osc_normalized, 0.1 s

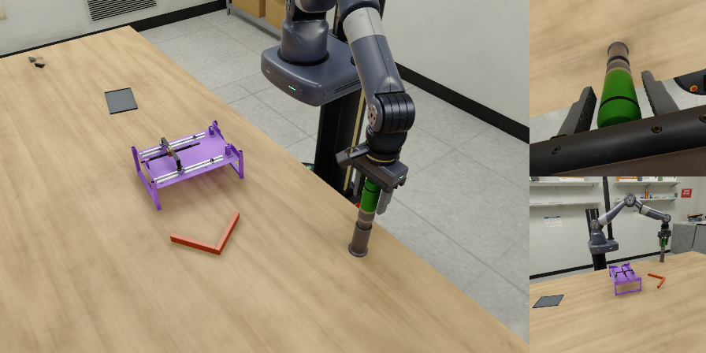R 342 553 177, 0 0 -100, -2 -100 0, 58. Base. Camera 927 939 842, -45 -59 -67, -80 60 1

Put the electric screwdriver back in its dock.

[-0.001, 0.002, 0.007, 0.000, 0.000, 0.000, -0.05, 0.000, 0.000, 0.000]
